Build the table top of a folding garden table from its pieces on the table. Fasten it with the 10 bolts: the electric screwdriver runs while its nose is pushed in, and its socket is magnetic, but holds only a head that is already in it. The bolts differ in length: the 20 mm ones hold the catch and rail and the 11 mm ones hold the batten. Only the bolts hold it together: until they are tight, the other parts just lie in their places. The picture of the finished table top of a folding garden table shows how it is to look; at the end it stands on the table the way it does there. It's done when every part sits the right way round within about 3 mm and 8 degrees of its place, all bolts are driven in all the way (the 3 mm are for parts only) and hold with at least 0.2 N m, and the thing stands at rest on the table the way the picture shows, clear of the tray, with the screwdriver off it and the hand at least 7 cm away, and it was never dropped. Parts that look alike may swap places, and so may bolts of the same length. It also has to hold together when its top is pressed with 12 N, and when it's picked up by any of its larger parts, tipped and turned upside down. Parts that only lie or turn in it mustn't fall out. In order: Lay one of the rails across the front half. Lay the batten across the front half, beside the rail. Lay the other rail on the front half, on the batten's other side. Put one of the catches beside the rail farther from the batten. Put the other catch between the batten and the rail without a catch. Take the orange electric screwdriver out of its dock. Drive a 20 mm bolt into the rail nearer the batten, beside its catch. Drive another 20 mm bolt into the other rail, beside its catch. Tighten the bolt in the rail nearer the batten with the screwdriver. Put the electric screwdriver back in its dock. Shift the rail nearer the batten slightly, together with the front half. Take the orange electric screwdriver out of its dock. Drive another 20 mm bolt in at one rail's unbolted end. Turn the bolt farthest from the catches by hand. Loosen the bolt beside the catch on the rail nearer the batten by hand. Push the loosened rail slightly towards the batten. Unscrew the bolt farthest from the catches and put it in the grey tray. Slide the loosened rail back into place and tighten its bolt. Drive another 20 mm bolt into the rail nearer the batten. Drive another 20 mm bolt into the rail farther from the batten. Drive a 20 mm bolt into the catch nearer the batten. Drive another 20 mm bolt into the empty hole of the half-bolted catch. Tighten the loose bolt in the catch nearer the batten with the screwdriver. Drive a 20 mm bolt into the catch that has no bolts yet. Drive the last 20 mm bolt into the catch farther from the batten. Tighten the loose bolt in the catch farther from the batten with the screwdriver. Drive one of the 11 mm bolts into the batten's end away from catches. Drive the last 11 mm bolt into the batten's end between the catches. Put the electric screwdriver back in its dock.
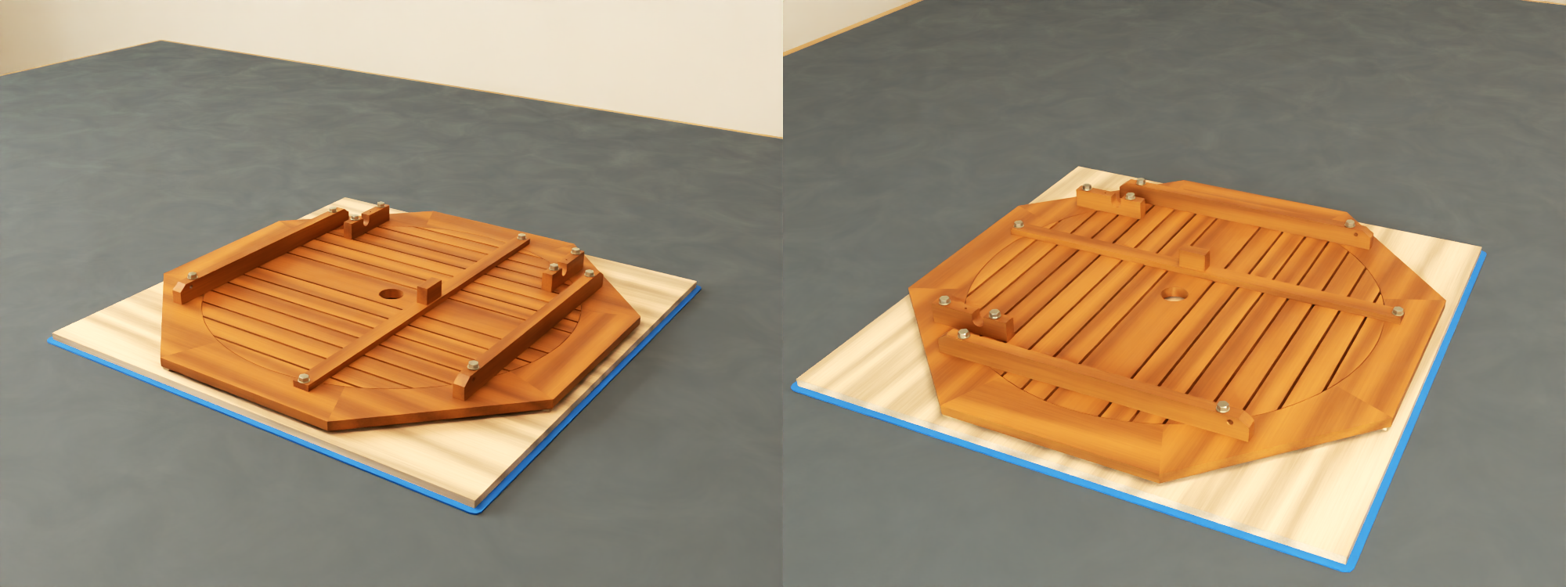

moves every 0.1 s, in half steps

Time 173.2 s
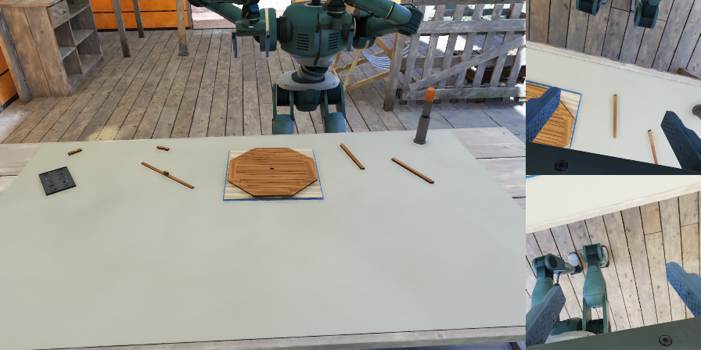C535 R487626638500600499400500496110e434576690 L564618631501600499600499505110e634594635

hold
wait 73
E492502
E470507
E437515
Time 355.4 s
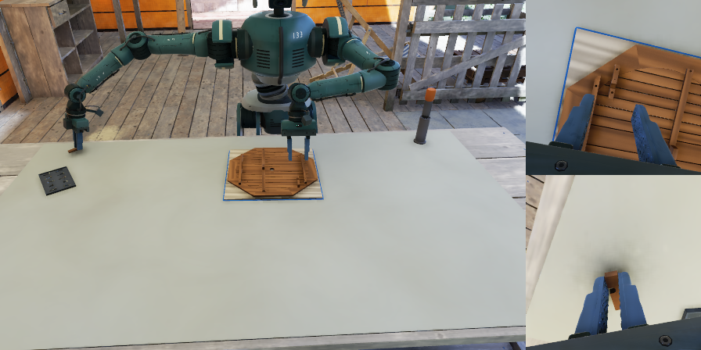C535 R318699592485598486571500429013e380614641 L529679533500596470400500499042e600620570

R539456488498478498500
R559456483498468498500
R577464478496458498500e511492557
R589470474496452498500
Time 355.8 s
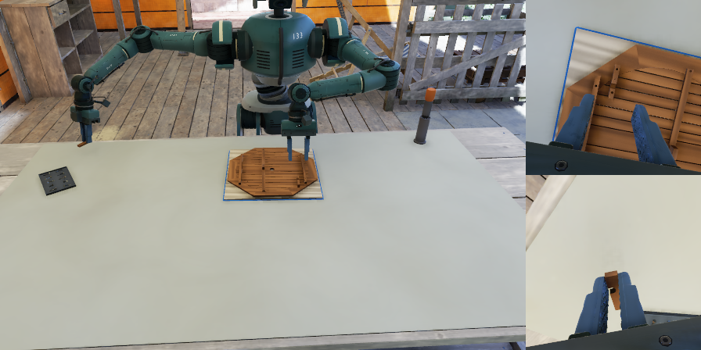C535 R332690588491598481587499450013e382611652 L529679533500596470400500499042e600621570

R595476473494450498500
R600482471494450498500e510494535
R602488471494450500500
R598488471492450500500
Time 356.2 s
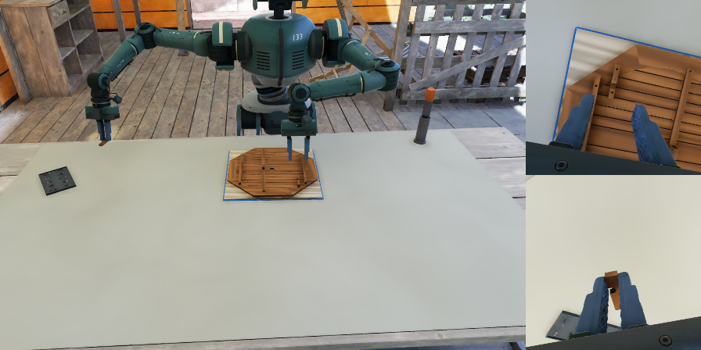C535 R354686582499597475599498486013e384609660 L529679533500596470400500499042e600621570

R595488473492450500500e505502518
R597490473492450500500
R598492471492452500500
R600494471492452500500e500506498
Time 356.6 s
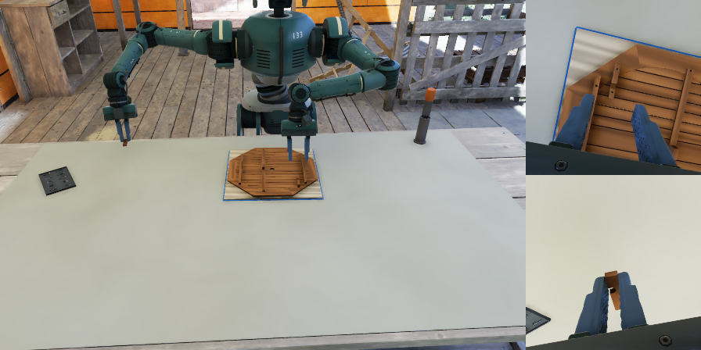C535 R375683576509595470597498523013e385609663 L529679533500596470400500499042e600621570

R600490469490450500500 Le500498500
R600488469488450501500e496508490
R600488469486452501500
R599492473488452501500
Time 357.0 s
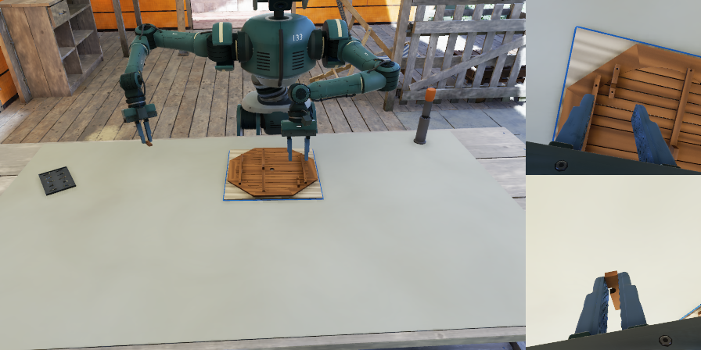C535 R396681570519592467582504557013e384611661 L529679533500596470400500499042e600622569

R599488473488452501500
R601490475486452501500
R603490475484452501500
R603490477484450501500
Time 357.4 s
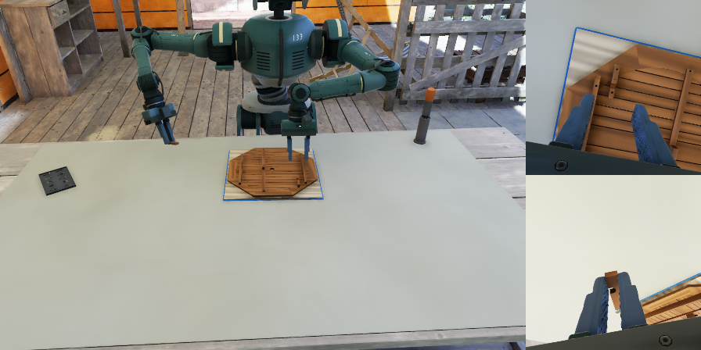C535 R418679564530589466556513582013e382611654 L529679533500595470400500499042e600621569

R601490477484450501500
R603490475482452501500
R606488471482452501500
R604486471482452501500
